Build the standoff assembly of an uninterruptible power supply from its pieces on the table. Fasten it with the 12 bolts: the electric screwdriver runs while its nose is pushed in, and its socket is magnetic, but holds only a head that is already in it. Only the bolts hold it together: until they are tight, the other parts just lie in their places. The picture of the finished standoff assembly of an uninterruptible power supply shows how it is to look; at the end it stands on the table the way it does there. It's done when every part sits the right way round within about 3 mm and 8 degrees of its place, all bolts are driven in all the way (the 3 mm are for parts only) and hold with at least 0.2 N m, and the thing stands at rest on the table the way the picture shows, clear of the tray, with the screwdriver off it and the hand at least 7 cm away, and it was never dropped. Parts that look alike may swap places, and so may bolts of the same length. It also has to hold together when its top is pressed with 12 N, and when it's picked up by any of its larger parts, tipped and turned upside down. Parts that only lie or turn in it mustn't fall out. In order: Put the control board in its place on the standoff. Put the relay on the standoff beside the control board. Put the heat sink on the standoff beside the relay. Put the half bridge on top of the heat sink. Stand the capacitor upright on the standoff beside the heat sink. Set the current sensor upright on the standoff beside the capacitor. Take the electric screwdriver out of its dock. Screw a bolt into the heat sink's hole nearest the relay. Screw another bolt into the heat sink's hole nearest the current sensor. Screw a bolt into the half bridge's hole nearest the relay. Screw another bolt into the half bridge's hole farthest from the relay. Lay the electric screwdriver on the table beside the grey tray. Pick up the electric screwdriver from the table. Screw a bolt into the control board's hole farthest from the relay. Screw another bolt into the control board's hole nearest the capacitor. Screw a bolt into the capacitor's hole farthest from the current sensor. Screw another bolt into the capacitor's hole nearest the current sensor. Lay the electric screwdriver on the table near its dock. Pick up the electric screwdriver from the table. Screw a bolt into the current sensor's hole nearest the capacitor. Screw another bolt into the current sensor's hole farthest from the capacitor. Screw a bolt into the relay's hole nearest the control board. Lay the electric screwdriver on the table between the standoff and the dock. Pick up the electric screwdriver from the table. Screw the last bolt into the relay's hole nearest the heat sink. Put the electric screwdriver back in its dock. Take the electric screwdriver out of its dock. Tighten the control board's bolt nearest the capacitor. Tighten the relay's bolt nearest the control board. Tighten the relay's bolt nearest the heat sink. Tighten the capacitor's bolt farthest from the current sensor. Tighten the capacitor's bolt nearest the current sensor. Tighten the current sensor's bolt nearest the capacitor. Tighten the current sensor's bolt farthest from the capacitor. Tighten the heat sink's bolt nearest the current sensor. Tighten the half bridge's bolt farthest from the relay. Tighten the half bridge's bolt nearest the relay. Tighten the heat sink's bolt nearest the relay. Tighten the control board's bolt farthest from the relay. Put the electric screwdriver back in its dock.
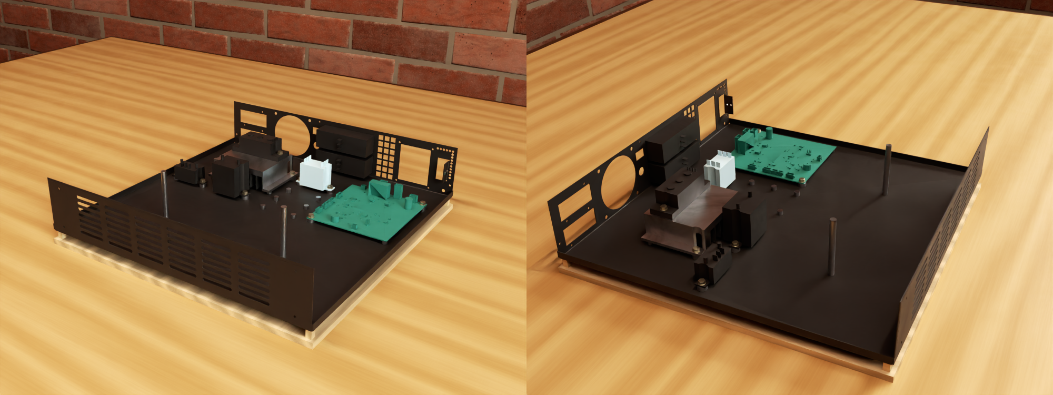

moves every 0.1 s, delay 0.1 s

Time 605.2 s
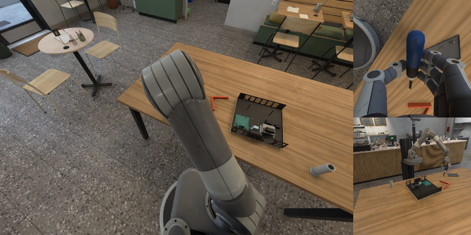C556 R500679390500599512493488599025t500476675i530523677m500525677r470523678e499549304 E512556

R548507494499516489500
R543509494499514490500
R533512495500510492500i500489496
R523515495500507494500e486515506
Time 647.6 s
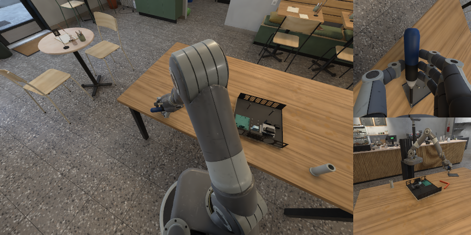C556 R479684394456584532483457589026t500474676i530522677m500523678r470524678e512548312 E512556

R504501501499501501500
R503502501
R503502501
hold
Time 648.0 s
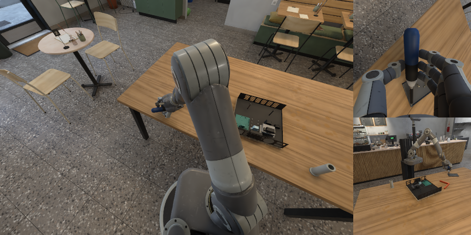C556 R480684394456584532483457589026t500474676i530521677m500523678r470524678e512549313 E512556

R504501501
R505501501
R505501502
hold
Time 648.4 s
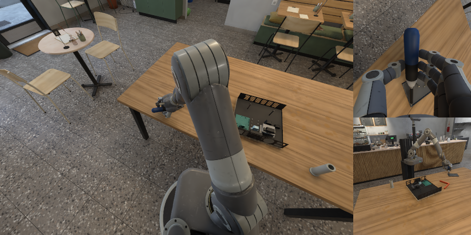C556 R480685395456584532483457589026t500474676i530521677m500523678r470524678e512549313 E512556

R505501502
hold
R505500502
R505500502
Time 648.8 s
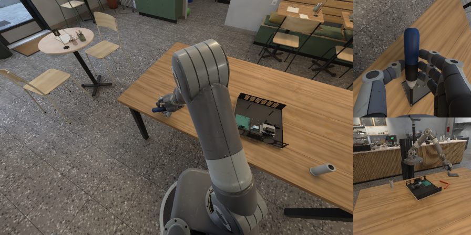C556 R481685395456584532483457589026t500474676i530521677m500523678r470524678e513549314 E512556

R505500502
R505500502m500487496
hold
R505501502
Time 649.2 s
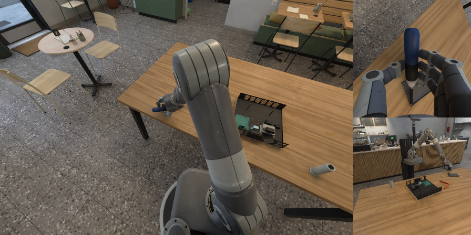C556 R481685395456584532483458589026t500474676i530522677m500523678r470524678e513549314 E512556

R504500502
R502498500
R501496499
R500494500
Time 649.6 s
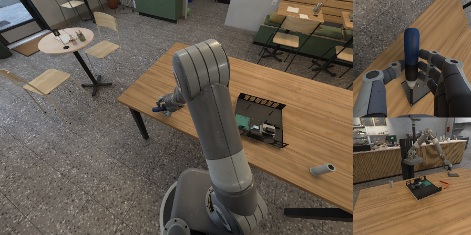C556 R481684395456584532483458589026t500474676i530521677m500523678r470524678e513549313 E512556

R498493501i500488496
R497493501
R497492500
R498491501
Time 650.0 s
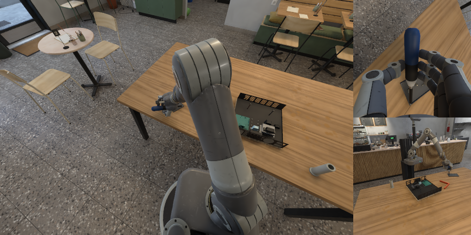C556 R480682396456584532484458589026t500474676i530522677m500523678r470523678e513548312 E512556

R500489502
R502487503
R504488502
R503493500
